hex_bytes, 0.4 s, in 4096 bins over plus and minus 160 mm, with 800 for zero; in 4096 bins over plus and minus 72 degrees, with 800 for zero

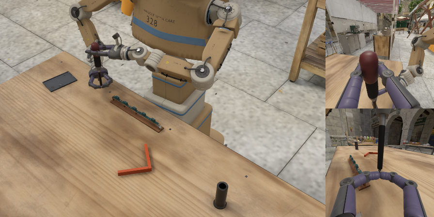R -300 1107 1375, 25 4 -97, -97 0 -25, 0, tips 0 -7 130, 0 6 130. L -307 904 1403, -89 10 44, 44 -2 90, 9, tips 0 -10 149, 0 -36 157. Base. Camera 1178, -1 67 74, 100 1 0

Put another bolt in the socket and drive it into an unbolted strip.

80D8038087FC800803FFF800800800800800800800800800800800800FFF8008008008007F780C800800800
